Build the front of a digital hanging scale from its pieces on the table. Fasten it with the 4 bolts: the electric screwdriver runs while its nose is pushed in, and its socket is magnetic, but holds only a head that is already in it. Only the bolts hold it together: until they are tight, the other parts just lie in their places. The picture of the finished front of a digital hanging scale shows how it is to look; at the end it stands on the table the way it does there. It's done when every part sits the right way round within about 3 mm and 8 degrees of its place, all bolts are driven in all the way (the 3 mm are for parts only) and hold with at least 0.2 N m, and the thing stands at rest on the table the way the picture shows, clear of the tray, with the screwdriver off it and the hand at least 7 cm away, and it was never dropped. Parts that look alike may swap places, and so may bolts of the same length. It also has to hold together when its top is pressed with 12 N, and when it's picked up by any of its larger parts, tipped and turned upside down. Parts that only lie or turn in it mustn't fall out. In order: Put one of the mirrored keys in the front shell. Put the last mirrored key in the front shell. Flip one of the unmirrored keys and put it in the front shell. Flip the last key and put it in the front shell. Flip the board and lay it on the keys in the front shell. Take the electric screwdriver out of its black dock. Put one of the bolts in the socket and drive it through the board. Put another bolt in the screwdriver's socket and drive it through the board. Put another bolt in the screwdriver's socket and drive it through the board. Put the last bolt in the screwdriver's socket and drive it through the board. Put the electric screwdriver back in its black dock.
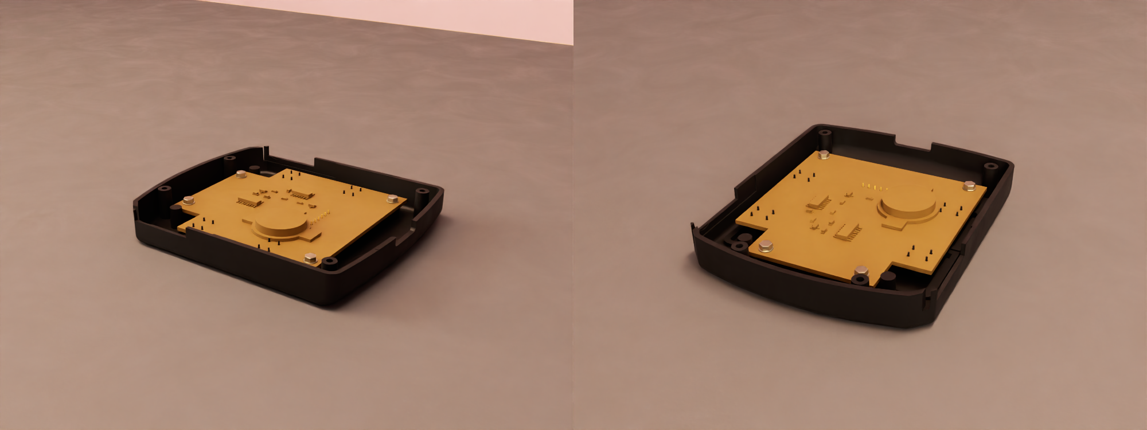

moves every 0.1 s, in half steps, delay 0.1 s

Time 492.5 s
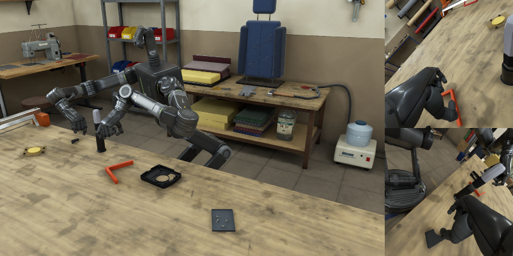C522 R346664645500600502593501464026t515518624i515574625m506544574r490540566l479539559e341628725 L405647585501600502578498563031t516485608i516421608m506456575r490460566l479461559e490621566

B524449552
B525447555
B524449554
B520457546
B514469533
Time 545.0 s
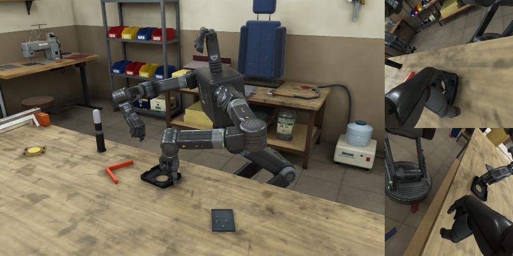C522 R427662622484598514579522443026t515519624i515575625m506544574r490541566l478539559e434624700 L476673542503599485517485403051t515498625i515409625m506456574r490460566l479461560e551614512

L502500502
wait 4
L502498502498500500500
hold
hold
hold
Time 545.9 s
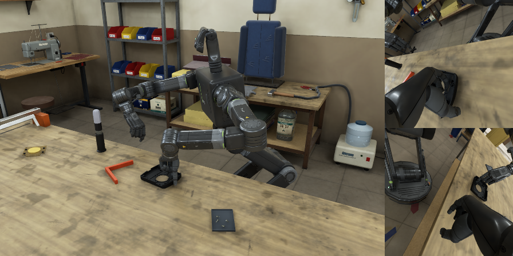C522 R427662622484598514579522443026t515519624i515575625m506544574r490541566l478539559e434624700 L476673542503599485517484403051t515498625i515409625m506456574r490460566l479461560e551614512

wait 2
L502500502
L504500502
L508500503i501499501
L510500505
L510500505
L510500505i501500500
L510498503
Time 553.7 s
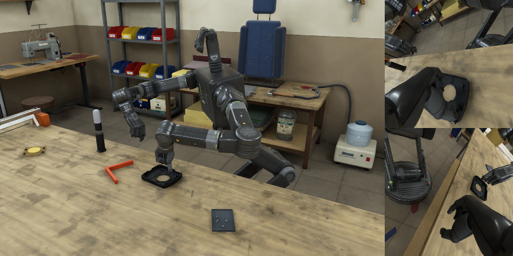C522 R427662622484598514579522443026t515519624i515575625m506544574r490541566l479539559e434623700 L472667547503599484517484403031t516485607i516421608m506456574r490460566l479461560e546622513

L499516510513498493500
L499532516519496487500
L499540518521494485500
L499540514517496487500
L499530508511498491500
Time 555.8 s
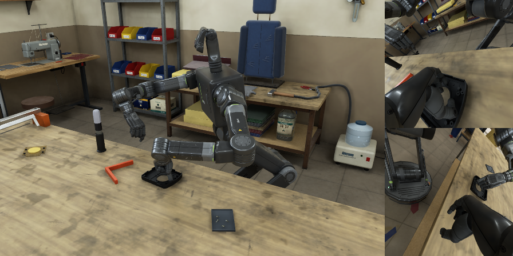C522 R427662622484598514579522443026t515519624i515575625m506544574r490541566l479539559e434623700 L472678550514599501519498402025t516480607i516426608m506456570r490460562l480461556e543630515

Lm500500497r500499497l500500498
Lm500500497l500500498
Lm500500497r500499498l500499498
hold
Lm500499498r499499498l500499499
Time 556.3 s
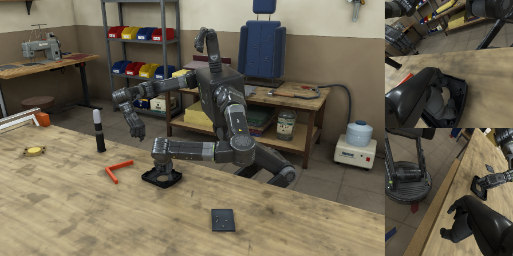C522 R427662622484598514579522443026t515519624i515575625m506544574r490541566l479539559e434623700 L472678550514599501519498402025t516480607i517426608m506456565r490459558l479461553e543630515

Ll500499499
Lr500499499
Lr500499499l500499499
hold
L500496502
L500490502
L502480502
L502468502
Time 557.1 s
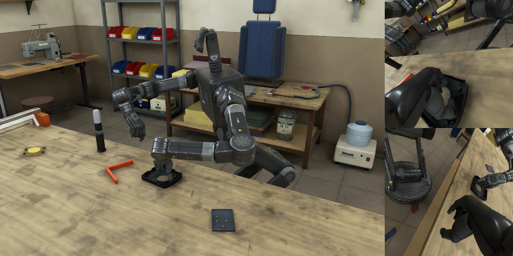C522 R427662622484598514579522443026t515519624i515575625m506544574r490541566l479539559e434623700 L472677550514599501519498402025t516480607i517426608m506455563r490457556l478459551e543630515

L502466504
L500470504
L502480504
hold
hold
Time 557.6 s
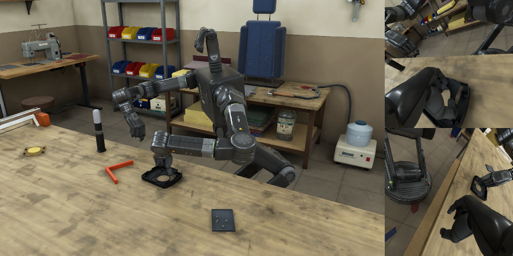C522 R427662622484598514579522443026t515519624i515575625m506544574r490541566l479539559e434623700 L472672551514599501519498402025t516480607i517426608m506455563r490457556l478459551e543628514

Lt501495499
hold
hold
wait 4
L500496502500500502500
L500494500500502504500
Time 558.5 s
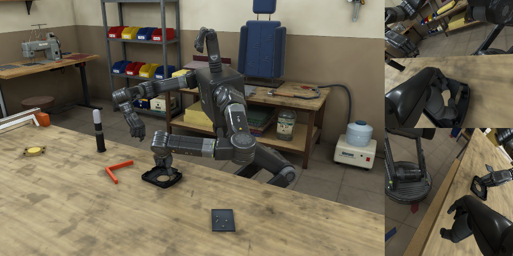C522 R427662622484598514579522443026t515519624i515575625m506544574r490541566l479539559e434623700 L472671551514599501519498402025t517480607i517426608m506455563r490457556l478459551e543628514

L500492500499504508500
L500492500499504510500t500495499
L500492500499504510500
L500494500
L500496502500502504500
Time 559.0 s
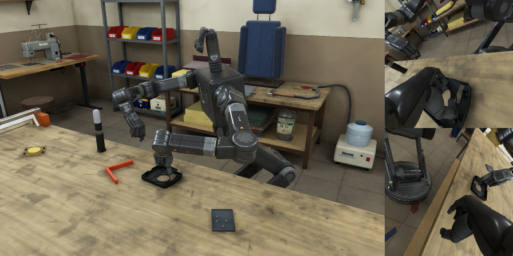C522 R427662622484598514579522443026t515519624i515575625m506544574r490541566l479539559e434623700 L471670550509600500517499402025t516480607i517426608m506455563r490457556l478459551e544627514

L500496502
hold
hold
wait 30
L502502500498500498500t500492498i501508497m500500501r500500501l500500501
L500510500498498496500t501487496i502512495
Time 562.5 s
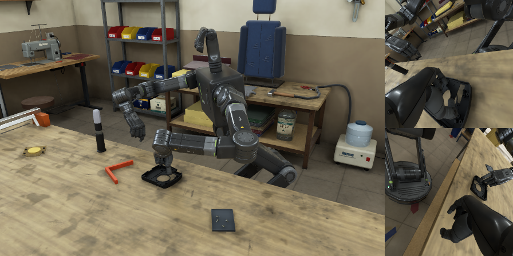C522 R427662622484598514579522443026t515519624i515575625m506544574r490541566l479539559e434623700 L471670550506600500516499401025t516480607i517426608m506455563r490457556l478459551e544626514

L500520500499498492500t501485496i502514495
L502526502501496490500t501485495i502514494m500500499
L502526502499496490500r500500499l500500499
L502520500t501486496i502513495
L502512502t500492498i501508498
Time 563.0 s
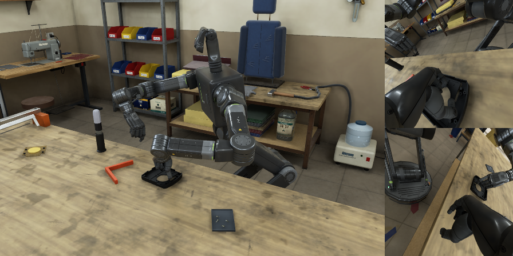C522 R427662622484598514579522443026t515519624i515575625m506544574r490541566l479539559e434623700 L471676550513599499519497402025t516480607i516426608m506455563r490457556l478458551e542630514

L504506502500500500500t500499500i500501500m500500501r500500501l500500501
Lt500501500i500499500r500500501
L500498502t500502500i500498500
L500494502t498503500
L500484502t500502500m500501504r500502502l501501502
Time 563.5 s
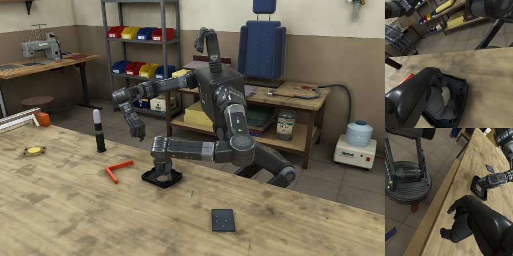C522 R427662622484598514579522443026t515519624i515575625m506544574r490541566l479539559e434623700 L471677550514599499519497402027t516481607i516425608m506455564r490457557l478458552e542630515

L502476500t500505502i499496502m500500506r500503504l501501503
L506470496496502504500t500509509i498490510m500500506r500501506l501503504
L511472491494502506500t500511515i499489517m500500506r500500505l501502503
L517474483489502507500t501510514i500493513m500501504r500500502l501502503
L522480477487502509500t502505508i501495506m500501503r500500502l500500502
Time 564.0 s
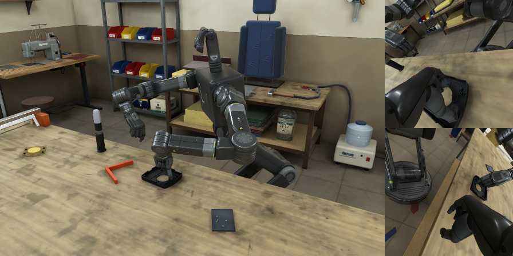C522 R427662622484598514579522443026t515519624i515575625m506544574r490541566l479539559e434623700 L472672548511599497518495402045t515493620i514411623m506456572r490460563l479461556e543628514

L524482476483502509500t501503502r500500502
L522484477485502509500t499501500m500500501r500500502l500500501
L519488481487502507500r500500502l500500501
L515498487492502505500r500500501
L509514493l500499501
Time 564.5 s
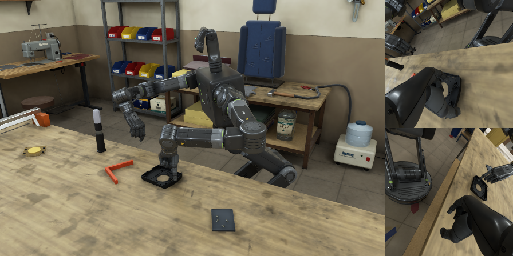C522 R427662622484598514579522443026t515519624i515575625m506544574r490541566l479539559e434623700 L477669542504599485517485403050t515498624i515408626m506457574r490460566l479462559e551616512

L502522498498500502500
L500522502
L502512502
L502504502
hold
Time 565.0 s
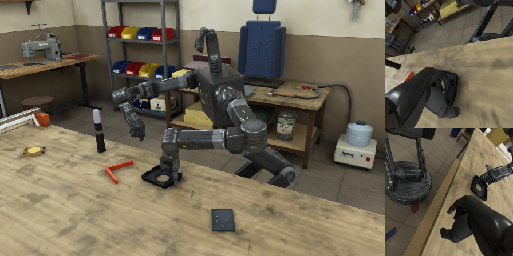C522 R427662622484598514579522443026t515519624i515575625m506544574r490541566l479539559e434624700 L477673542503599484517484403051t515498624i515408626m506457574r490460566l479461559e552615512

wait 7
L502498502
hold
L502500502
hold
L504500504
L506500504
L510500505
L512500503
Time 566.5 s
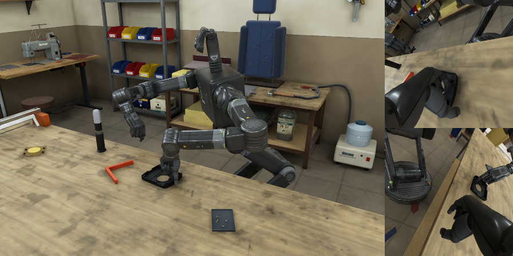C522 R427662622484598514579522443026t515519624i515575625m506544574r490541566l479539559e434623700 L478673542503599484517484403050t515498624i515409626m506457574r490460566l479461559e552614512

L512500503
L510498503
L510498505i500501499
L510498505
L510498505
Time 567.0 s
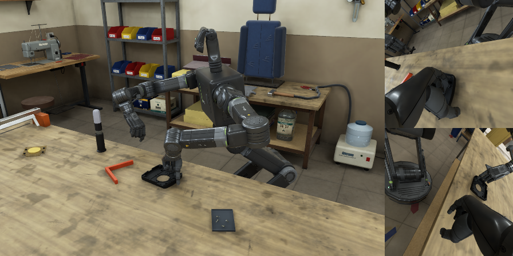C522 R427662622484598514579522443026t515519624i515575625m506544574r490541566l479539559e434624700 L480674542503599484517484403050t515498624i515409625m506457574r490460566l479461559e554611512

L508498503
L506500502i500500501
hold
Li501500501
hold
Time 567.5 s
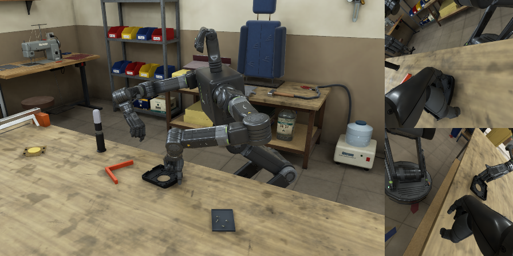C522 R427662622484598514579522443026t515519624i515575625m506544574r490541566l478539559e434623700 L481674543503599484517484403050t515498624i514409625m506457574r490460566l479461559e555608512

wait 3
Li501499500
hold
hold
L502498502
L502492500
L502484502t500499500i501501499
L498474504t500494494i500503496
L489468509t501489486i500499500
L473470514t501487490i500504501
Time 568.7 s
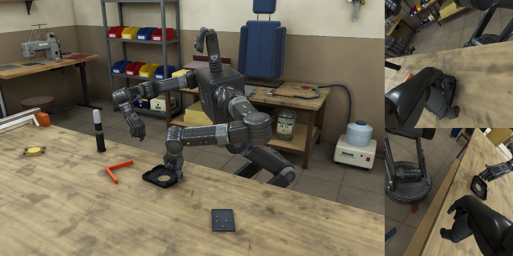C522 R427662622484598514579522443026t515519624i515575625m506544574r490541566l478539559e434623700 L481671543503599484517484403044t515493621i515412623m506457574r490460566l479461560e555608512

L461478519t500486500i501520495m500500498r500500498l500500498
L462486522t501478499i503536484m500500497r500500497
L473490518t498506499i500501487m500500501r500500501l500500501e468558504
L487494513t500510492i499487491m500500502r500500502
L496496506i499485496
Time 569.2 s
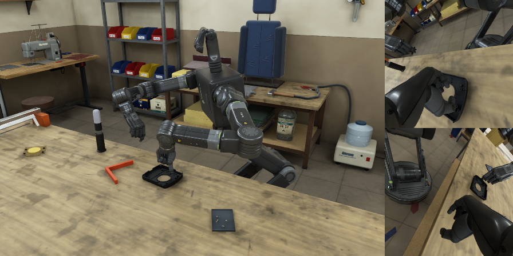C522 R427662622484598514579522443026t515519624i515575625m506544574r490541566l478539559e434624700 L473667547503599484517484403020t515478614i516430612m506457573r490460565l479461559e548621513

hold
Lt500501498
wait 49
L502498504
L502502506506500496500
L501504508511500493500
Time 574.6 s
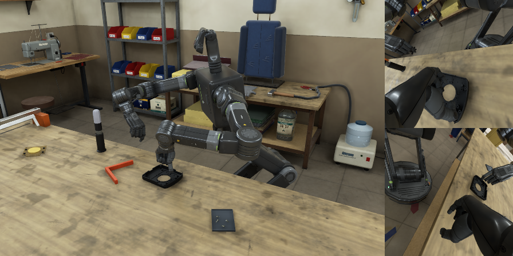C522 R427662622484598514579522443026t515519624i515575625m506544574r490541566l478539559e434624700 L473667547503599484517484403031t516485608i516421608m506457574r490460566l479461560e547623513

L501508512517498489500
L499508514519498487500
L499510514519498487500
L499510514515500489500
hold
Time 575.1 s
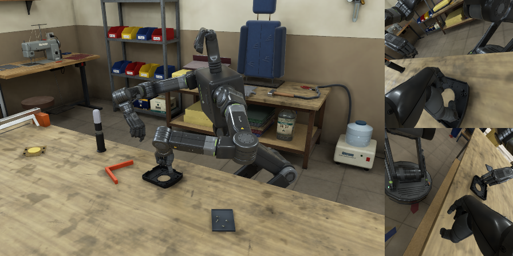C522 R427662622484598514579522443026t515519624i515575625m506544574r490541566l478539559e434624700 L473669549512599497517495402031t516485608i516421608m506457574r490460566l479461560e544628514

hold
hold
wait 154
L500492502
L498484504
L491476509500500498500
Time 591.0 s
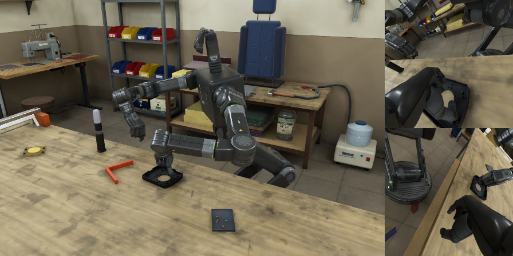C522 R427662622484598514579522443026t515519624i515575625m506544574r490541566l478539559e434624700 L473670550514599500517498401031t516485608i516421608m506457574r490460566l479461560e543630514

L483474517
L468480528502500494500
L453484537503498492500
L441490544501500490500
L437490546501500490500
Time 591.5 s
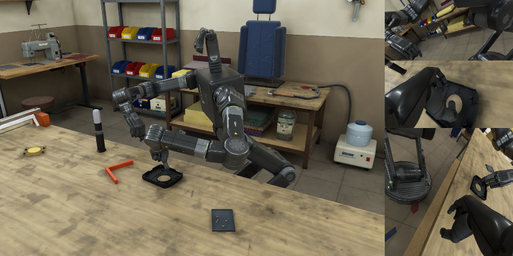C522 R427662622484598514579522443026t515519624i515575625m506544574r490541566l478539559e434624700 L467666555518598502517499401031t516485608i516421608m506457574r490460566l479461560e534635516

L439492546501500490500
L447494541501500492500
L460496531500500494500
L474496522
L489496513500500498500
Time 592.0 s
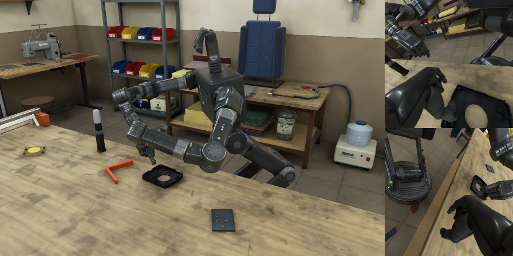C522 R427662622484598514579522443026t515519624i515575625m506544574r490541566l478539559e434624700 L454665564525597502517498401031t516485608i516421608m506457574r490460566l479461560e515642523

hold
L500498502
hold
hold
L502498502
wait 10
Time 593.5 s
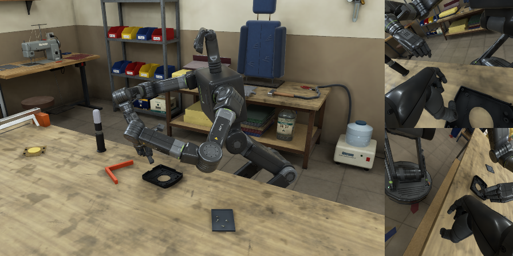C522 R427662622484598514579522443026t515519624i515575625m506544574r490541566l478539559e434624700 L452664566526596503517498401031t516485608i516421608m506457574r490460566l479461560e512642524

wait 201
Rt500499500i500502500
Rt500493501i501510502m500500511
Rt500482501i504520501m499513533
Rt500475500i506522500m499543547
Rt500477497i506519497m501557536
Ri505511497m502546515
Rm501524501
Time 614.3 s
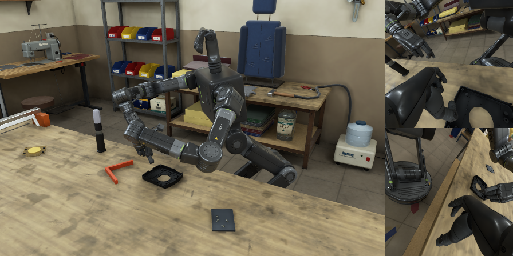C522 R427662622484598514579522443083t515494625i521602626m505582624r490541566l478539559e434624700 L452664566526596503517498401031t516485608i516421608m506457574r490460566l479461560e512642524

hold
hold
Rm500501500
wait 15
Rt500508502i500501500m500498500
R493496508500504500500t500514502i500495500m500492500 L500496500500496502500
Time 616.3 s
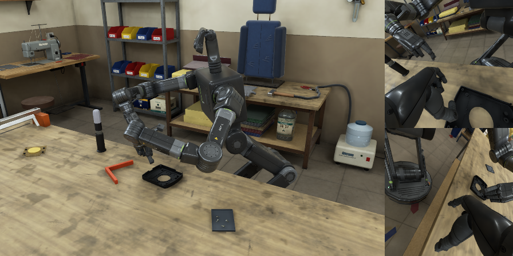C522 R427662622484598514579522443096t515488623i524602626m506606625r490541566l478539559e434624700 L452664566526596503517498401031t516485608i516421608m506457574r490460566l479461560e512642524

R485494517498512500500t500516501i500490500m500488500 L500494498500494502500
R468490532498522498500i500490499m500488500 L498490496500490504500
R453490547496532496500t500504500i500497499m500490500 L496486496500486504500
R436492562494542496500t500501500i500496500m500495500 L497480492500480506500
R427492571494550496500i500497500m500497500 L497476490497474508500
